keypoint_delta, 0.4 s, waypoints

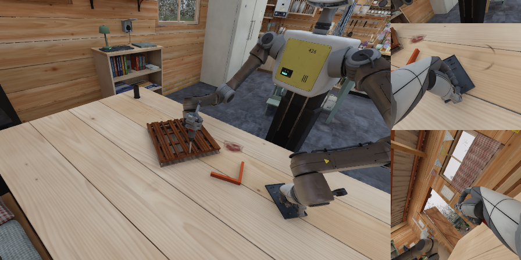R 79 375 586, 67 -20 -71, -72 -38 -57, 0, tips 25 81 121, 25 86 104, 6 46 78, -12 38 73. L 425 582 367, 34 92 -17, 9 -22 -97, 0, tips 18 -40 122, 19 -61 124, 7 -47 80, -11 -43 71. Base. Camera 605, 5 57 82, 100 -9 0

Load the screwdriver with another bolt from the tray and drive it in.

R500507501502497502495494497t503515488i500494499m500501497r500502496 L500505500500500495499502504t501500500i500501500m499500500r500500500 B500500500
